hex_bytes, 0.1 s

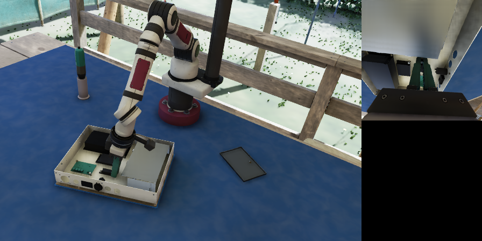R -134 738 726, -17 98 7, -19 4 -98, 5. Camera 768, 6 58 81, 100 -9 0

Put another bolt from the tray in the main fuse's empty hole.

80380180C800800800FFF
